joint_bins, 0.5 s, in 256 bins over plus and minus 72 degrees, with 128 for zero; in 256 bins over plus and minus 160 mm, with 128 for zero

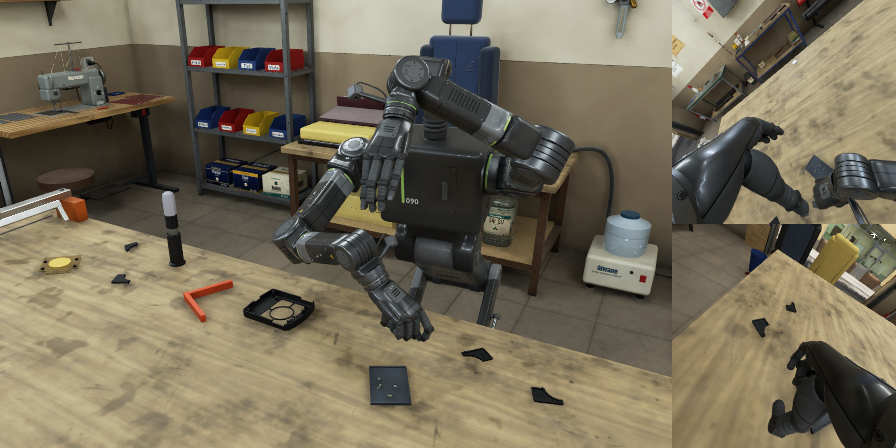R joints 72 11 -59 83 75 -75 -14, 501 79 44, -14 4 -99, 24 97 0, 31, tips 16 15 108, 16 79 109, 6 43 74, -10 40 66, -21 39 59. L joints 124 16 -72 79 -105 102 -121, 553 32 381, -1 1 -100, -100 0 1, 96, tips 15 12 123, 21 -106 124, 4 -106 125, -13 -107 122, -28 -104 102. Torso joints 180. Base. Camera 1476 393 734, -83 -41 -39, -43 90 -2

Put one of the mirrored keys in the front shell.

127 129 129 128 129 128 127 84 128 128 128 128 128 128 128 128 128 128 128 128 128 128 128 128 126 127 125 127 128 128 255 128 128 128 128 128 128 128 128 128 128 128 128 128 128 128 128 110 168 145
